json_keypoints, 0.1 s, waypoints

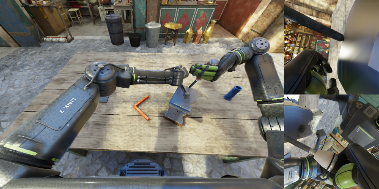R 454 -217 299, 34 92 -16, -90 28 -33, 0, tips 15 42 123, 21 48 125, 4 45 122, -12 47 122, -27 49 109. L 590 -216 139, 60 14 -79, -47 86 -21, 5, tips 18 -33 107, 18 -61 108, 7 -44 74, -10 -40 66, -21 -39 59. Base. Head 0 50. Camera 100 -3 565, 64 0 -77, 0 -100 0
{"right": {"points": [412.2, -327.8, 319.0, 462.5, -219.6, 302.8, 444.5, -214.1, 296.1], "thumb": [15.4, 42.0, 122.6], "index": [21.1, 48.5, 124.8], "middle": [4.2, 44.8, 121.6], "ring": [-12.2, 47.0, 121.6], "little": [-27.4, 49.1, 109.0]}, "left": {"points": [518.2, -232.0, 233.5, 584.3, -205.1, 136.3, 596.0, -226.4, 141.4], "thumb": [17.6, -32.7, 106.7], "index": [18.0, -61.4, 107.8], "middle": [6.6, -43.8, 74.4], "ring": [-10.0, -40.2, 66.0], "little": [-20.9, -38.7, 59.2]}, "base": [0.0, 0.0, 0.000], "head": [0.001, 0.872]}

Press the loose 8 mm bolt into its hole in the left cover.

{"right": {"points": [413.7, -328.2, 318.8, 463.8, -219.9, 302.7, 445.8, -214.4, 296.1], "thumb": [24.5, 66.0, 111.7], "index": [18.3, 21.7, 108.8], "middle": [5.1, 44.7, 121.3], "ring": [-12.2, 47.9, 121.6], "little": [-26.5, 48.6, 108.8]}, "left": {"points": [518.2, -232.0, 234.3, 584.0, -205.1, 136.9, 595.5, -226.1, 141.9], "thumb": [17.6, -33.5, 107.1], "index": [18.9, -60.7, 108.1], "middle": [6.6, -43.9, 74.6], "ring": [-10.1, -40.2, 65.3], "little": [-20.6, -38.6, 59.2]}, "base": [0.2, 0.6, 0.000], "head": [0.007, 0.872]}
